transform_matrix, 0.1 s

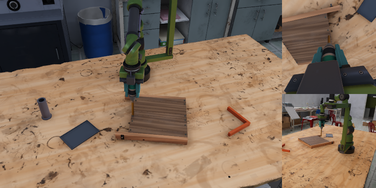R 361 -120 177, 0 0 -100, -40 -92 0, 35. Camera 1163 -335 857, -74 23 -64, 30 95 0
matrix: 0.915 -0.403 -0.002 0.361 -0.403 -0.915 -0.004 -0.120 0.000 0.004 -1.000 0.177; gripper: 0.035

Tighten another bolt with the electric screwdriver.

matrix: 0.915 -0.404 -0.001 0.358 -0.404 -0.915 -0.004 -0.119 0.000 0.004 -1.000 0.171; gripper: 0.001
